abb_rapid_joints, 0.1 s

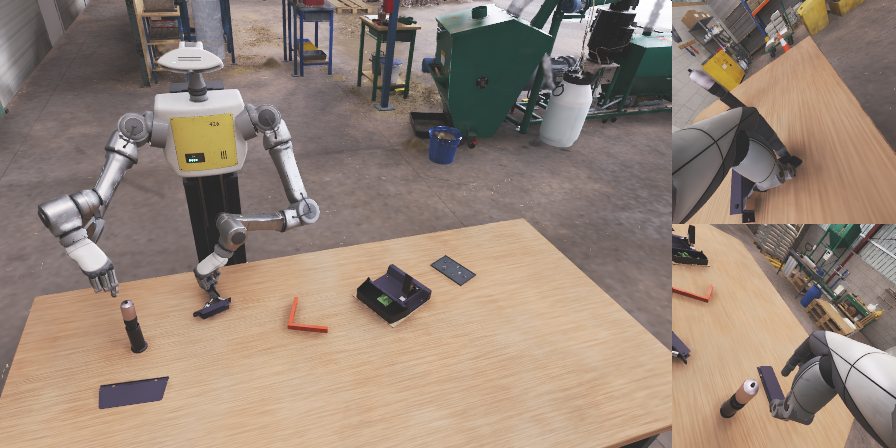R joints 40 34 0 105 52 -101 -5, 683 -315 1028, 1 0 -100, 83 56 1, 24, tips 14 22 134, 16 79 136, 7 47 80, -11 44 71. L joints 30 20 -55 113 36 -71 1, 490 -64 787, 1 0 -100, -32 95 -1, 0, tips 16 -37 134, 18 -59 135, 7 -49 68, -11 -46 60. Torso joints 731. Base. Camera 1690 -12 1892, -77 26 -58, 30 95 4
T_ROB_R: MoveAbsJ [39.6,34.2,-0.4,104.6,52.1,-100.5,-4.5], vmax, fine, tool0;
T_ROB_R: g_MoveTo 24.1;
T_ROB_R: Set_thumb [14.0,22.4,133.9];
T_ROB_R: Set_index [15.9,78.6,135.6];
T_ROB_R: Set_middle [6.8,46.7,80.3];
T_ROB_R: Set_ring [-10.9,43.7,71.3];
T_ROB_L: MoveAbsJ [29.8,19.8,-54.9,112.9,36.1,-71.0,0.8], vmax, fine, tool0;
T_ROB_L: g_MoveTo 0.1;
T_ROB_L: Set_thumb [16.4,-37.4,134.1];
T_ROB_L: Set_index [17.6,-58.6,135.4];
T_ROB_L: Set_middle [6.9,-48.8,67.6];
T_ROB_L: Set_ring [-11.2,-46.3,59.9];
Set_torso [730.5];
Set_base [0.0,0.0,0.0];

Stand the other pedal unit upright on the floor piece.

T_ROB_R: MoveAbsJ [39.6,34.2,-0.4,104.6,52.0,-100.4,-4.6], vmax, fine, tool0;
T_ROB_R: g_MoveTo 24.2;
T_ROB_R: Set_thumb [14.4,22.2,133.8];
T_ROB_R: Set_middle [6.7,46.7,80.4];
T_ROB_R: Set_ring [-10.9,44.1,70.7];
T_ROB_L: MoveAbsJ [27.6,15.5,-54.9,111.7,26.8,-73.4,8.8], vmax, fine, tool0;
T_ROB_L: g_MoveTo 0.3;
T_ROB_L: Set_thumb [21.3,-60.1,125.3];
T_ROB_L: Set_index [20.9,-40.2,127.2];
T_ROB_L: Set_middle [6.9,-48.6,67.8];
T_ROB_L: Set_ring [-11.1,-46.4,59.8];
